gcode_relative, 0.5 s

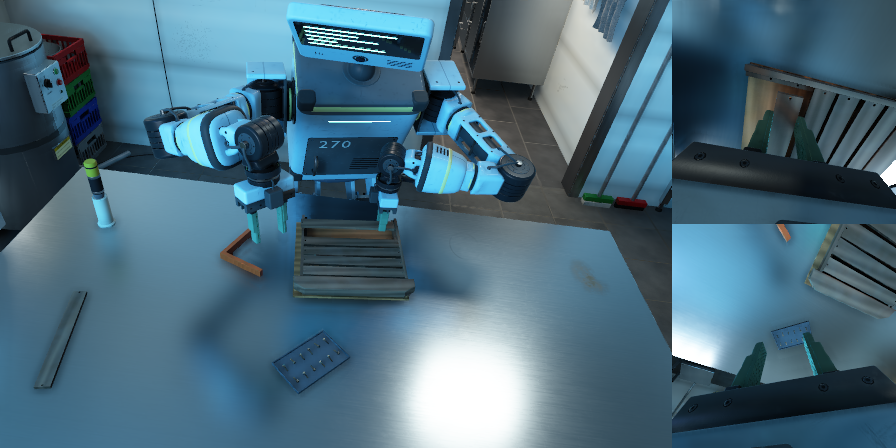R 561 -259 267, 12 7 -99, -48 88 0, 52. L 304 65 69, 0 -1 -100, 99 -11 0, 30. Base. Camera 1363 -285 937, -76 16 -63, 15 99 7

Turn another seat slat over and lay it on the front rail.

T2 G91 G1 X-0.5 Y7.0 Z-17.5 A-2.0 B0.3 C-0.5 S15.3
